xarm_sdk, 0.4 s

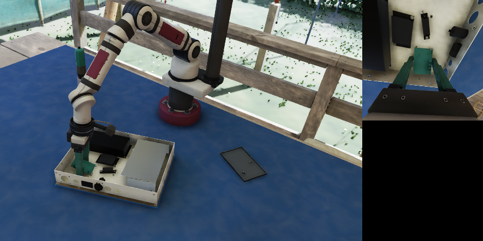R 472 -58 27, 7 -3 -100, 88 47 5, 50. Camera 969 546 768, -71 -39 -58, -54 84 9
arm.set_servo_cartesian([471.6, -57.5, 27.0, 177.4, 3.5, 117.9])
arm.set_gripper_position(529)

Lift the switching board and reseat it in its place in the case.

arm.set_servo_cartesian([470.7, -57.8, 27.3, 177.4, 3.5, 117.9])
arm.set_gripper_position(462)
